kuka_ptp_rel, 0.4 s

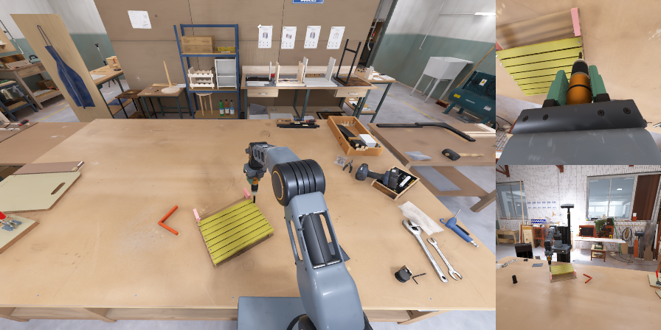R joints -13 49 70 4 52 160, 644 145 1011, 14 8 -99, 52 -85 1, 35. Torso joints 583. Base. Camera 25 167 1620, 76 1 -65, 1 -100 0

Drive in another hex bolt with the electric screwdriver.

PTP_REL {A1 0.01, A2 0.67, A3 -0.47, A4 0.00, A5 -0.19, A6 -0.02}
GRIP(24.4)
